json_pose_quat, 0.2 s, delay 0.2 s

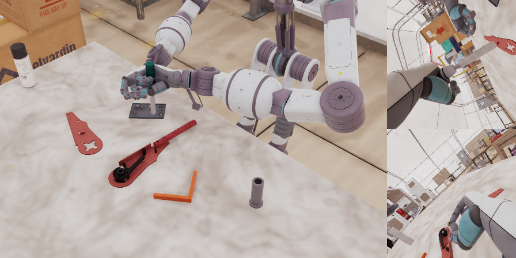R 538 -243 915, 57 78 -27, 81 -58 2, 0, tips 20 49 133, 28 67 136, 9 54 88. L 649 -103 1101, 97 -25 1, 25 96 -9, 0, tips 47 -77 128, 30 -51 80, 8 -50 80. Base. Camera 1337 900 1970, -52 -54 -66, -70 71 -3
{"right": {"position": [0.538, -0.243, 0.915], "rotation": [0.268, -0.707, -0.369, -0.541], "gripper": 0.000, "thumb": [0.020, 0.049, 0.133], "index": [0.028, 0.067, 0.136], "middle": [0.009, 0.054, 0.088]}, "left": {"position": [0.649, -0.103, 1.101], "rotation": [0.699, 0.055, 0.702, -0.123], "gripper": 0.000, "thumb": [0.047, -0.077, 0.128], "index": [0.030, -0.051, 0.080], "middle": [0.008, -0.050, 0.080]}, "base": [0.000, 0.000, 0.000]}

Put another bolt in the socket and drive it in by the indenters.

{"right": {"position": [0.512, -0.257, 0.893], "rotation": [0.217, -0.744, -0.465, -0.428], "thumb": [0.023, 0.053, 0.131], "index": [0.029, 0.063, 0.133]}, "left": {"position": [0.644, -0.050, 1.078], "rotation": [0.703, 0.017, 0.706, -0.081], "thumb": [0.046, -0.080, 0.126], "index": [0.030, -0.060, 0.075], "middle": [0.008, -0.051, 0.080]}}
